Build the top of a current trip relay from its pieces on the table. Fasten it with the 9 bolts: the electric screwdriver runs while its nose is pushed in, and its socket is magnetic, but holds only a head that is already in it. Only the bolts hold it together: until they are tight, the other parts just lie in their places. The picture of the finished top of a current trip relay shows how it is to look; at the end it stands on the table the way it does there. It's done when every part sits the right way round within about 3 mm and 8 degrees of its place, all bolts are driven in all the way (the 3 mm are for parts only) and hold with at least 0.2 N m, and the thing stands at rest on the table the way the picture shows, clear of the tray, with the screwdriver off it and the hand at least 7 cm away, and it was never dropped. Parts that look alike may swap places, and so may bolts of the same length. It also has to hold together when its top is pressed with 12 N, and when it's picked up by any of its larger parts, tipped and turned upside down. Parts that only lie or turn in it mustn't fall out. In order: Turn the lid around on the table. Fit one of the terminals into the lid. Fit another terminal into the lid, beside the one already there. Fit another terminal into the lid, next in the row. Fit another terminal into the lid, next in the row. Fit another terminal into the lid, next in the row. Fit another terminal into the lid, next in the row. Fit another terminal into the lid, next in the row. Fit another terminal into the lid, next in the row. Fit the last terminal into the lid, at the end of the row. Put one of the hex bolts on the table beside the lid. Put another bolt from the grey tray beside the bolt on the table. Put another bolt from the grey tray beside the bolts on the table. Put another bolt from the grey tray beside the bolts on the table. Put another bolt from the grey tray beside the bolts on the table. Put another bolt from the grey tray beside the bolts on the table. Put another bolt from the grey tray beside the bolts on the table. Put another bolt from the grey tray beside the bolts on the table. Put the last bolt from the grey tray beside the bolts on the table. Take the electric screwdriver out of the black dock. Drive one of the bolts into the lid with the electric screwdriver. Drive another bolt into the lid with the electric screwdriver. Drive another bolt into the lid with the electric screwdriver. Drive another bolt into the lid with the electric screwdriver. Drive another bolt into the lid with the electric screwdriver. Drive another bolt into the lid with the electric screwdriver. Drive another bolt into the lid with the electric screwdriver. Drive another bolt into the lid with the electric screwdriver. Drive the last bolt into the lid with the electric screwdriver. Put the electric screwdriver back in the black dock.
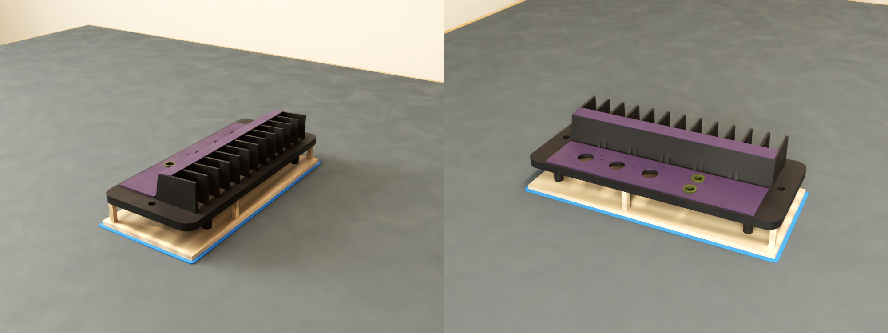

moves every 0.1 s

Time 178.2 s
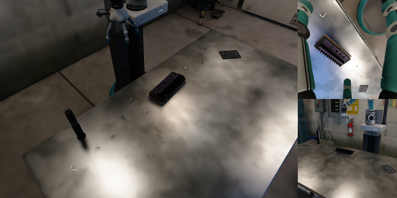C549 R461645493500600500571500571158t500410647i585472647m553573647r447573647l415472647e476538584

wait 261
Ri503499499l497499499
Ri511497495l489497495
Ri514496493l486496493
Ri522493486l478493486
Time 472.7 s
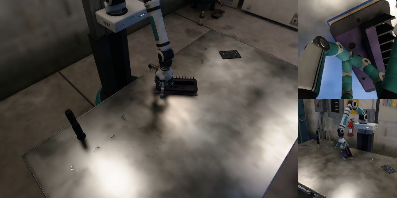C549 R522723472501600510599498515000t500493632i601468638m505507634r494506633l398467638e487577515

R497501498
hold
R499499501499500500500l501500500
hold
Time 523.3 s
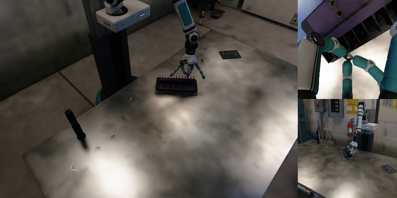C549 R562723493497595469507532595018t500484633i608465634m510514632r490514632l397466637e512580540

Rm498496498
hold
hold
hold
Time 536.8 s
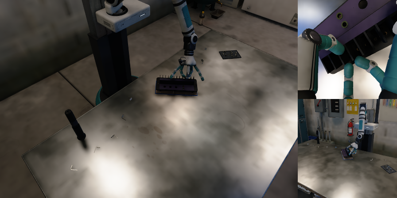C549 R561726489495584446506554584030t500478633i604464636m513518632r488522633l399467639e517585544

R499497494t500493500i507500495m505506500r492505500l491497493
R500498496i507500495m505506500r492504500l491497493
R500499499i505500496r496503500l493498494
R500498502t500502500i504500497m501501500r500501500l495499496
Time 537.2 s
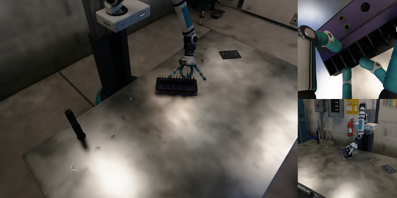C549 R561725488495584446506554584044t500472633i611464631m517524632r481525632l390464632e516585543

R500494504t500504500m498497500r503497500l497499497
R501488505r504496500
R504485506505500499500m497496500
R508486506512500499500r503496500
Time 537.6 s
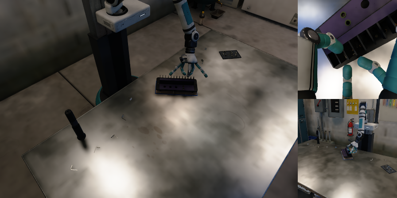C549 R563721491496587450507550586036t500476633i613464629m515521632r484522633l387463629e515582545

R512486504517500498500t500503498i498500501m499498499r501498499l501500501
R513487504519500498500t500505497i496501504m498497498r502497498l506502505
R513487504518500498500t500499500i500499500m500500501r501499500l500501500
R510491503513500499500m500500501l499500499
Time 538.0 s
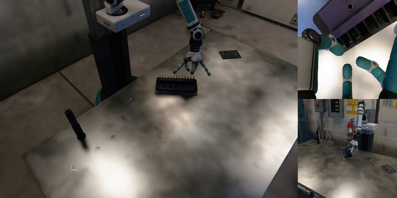C549 R568716493497596473507527596031t500478631i612464630m514519632r486520632l390465631e511578541

R504495502506500499500
Ri501500499
hold
hold
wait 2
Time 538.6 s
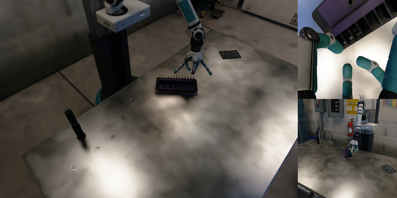C549 R569716494497597476507524597033t500476632i611464631m514519633r486520632l388464629e511578541

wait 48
R500499500t500501500m499499500r501499500
R503500505501501500500t500502499i501500499m499499499r501499499
R508502511502502499500t500505498i499500501m497497498r502497498l504501503
R516505521503504499500t500508495i497501503m495493496r505494496l506502505
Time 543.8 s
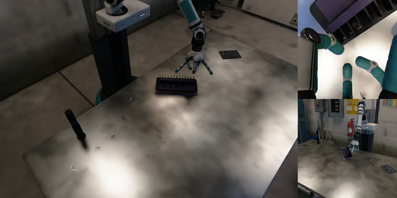C549 R572717497498597478510522597028t500479631i610464632m513518631r487518631l389464631e512579541

R524507529504505499500t500510493i495502504m494492494r506492494l506502505
R530507537505507498500t500512491i494502505m493489492r508489492l506502505
R532506541506507498500t500509496i493502505m495493495r505492495l506502505
R533507542507507498500t500505499i494502505r503495498l506502504
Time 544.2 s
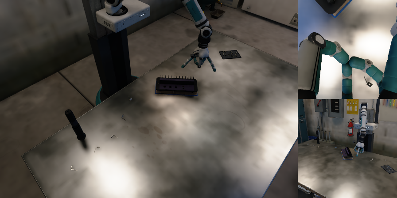C549 R583720511497599484518516597005t500490623i605466636m507508625r493509625l395466636e518585547

R534509541507508498500t500501503i494502504m497498501r502498501l506502504
R534510540506508498500i494502504l506502504
R534509540506507498500t500500502i496501502m497499501r502499501l507502504
R532507538506507498500t500493507i514496489m503506506r498505506l489496492
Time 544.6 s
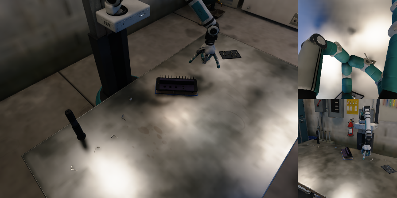C549 R599725531498600494530506595003t500491626i597468641m507506627r493508628l403469641e524594554

R529506535506506498500i515495488
R521503526505505498500
R513501517503503498500t500497502m501503502l493498494
R505499508i504499496
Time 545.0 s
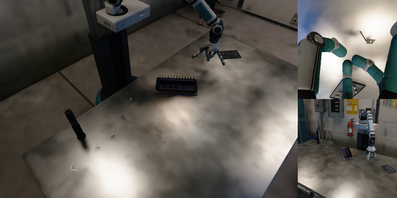C549 R608726541500600500537500593015t500484633i610464632m509512632r491512633l389464631e528601558

Ri504499496
hold
hold
hold
R499499500
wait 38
R498501505500501500500
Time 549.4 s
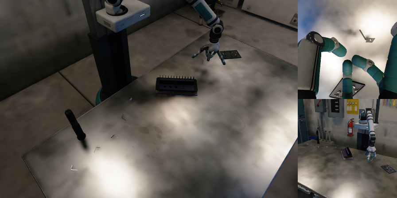C549 R608726542500600500536500593015t500484633i610464631m509513633r491513633l388464629e528601558

R497505512
R495512519500502500500
R494517523500503500500
R494520523
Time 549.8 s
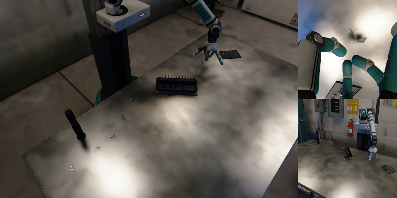C549 R606731549500600500539500592015t500484633i610464631m509513633r491513633l388464629e529603562

R494519519500502500500
R494515513
R493508508
R491502505
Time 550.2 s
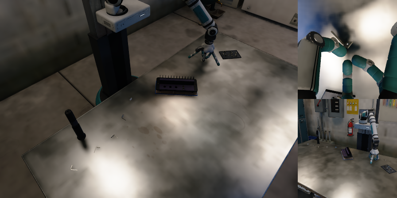C549 R604738555499600500541500591015t500484633i610464631m509513633r491513633l388464629e530605565

R490499504
R492495502
R495492499
R500488492
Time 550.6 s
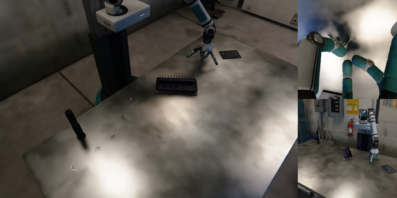C549 R601737556500600500541500591015t500484633i610464631m509513633r491513633l388464629e529602565

R504487485
R509488480
R512490479
R511492482
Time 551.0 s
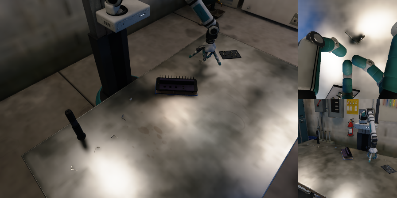C549 R605733548499600500541500591015t500484633i610464631m509513633r491513633l388464629e529603561

R507493486
R502496493
hold
hold
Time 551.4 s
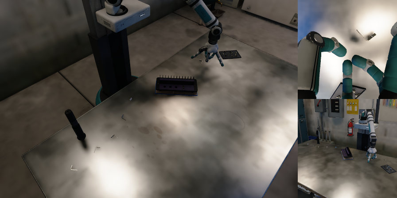C549 R607731545499600500541500591015t500484633i610464631m509513633r491513633l388464629e529604560

R499498500
hold
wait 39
R495501504500498500500
R489504509500496500500
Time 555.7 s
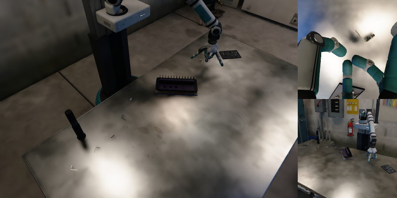C549 R606732546499600500539500592015t500484633i610464631m509513633r491513633l388464629e529604560

R483509515500493499500
R479514519500491499500
R481516517500492500500
R487516511500495500500
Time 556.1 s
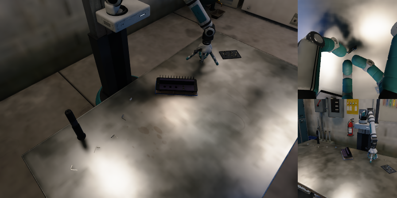C549 R599738552500600500529500596015t500484633i610464631m509513633r491513633l388464629e529601563

R493512505500497500500
R497507502
R499502500
R499500500
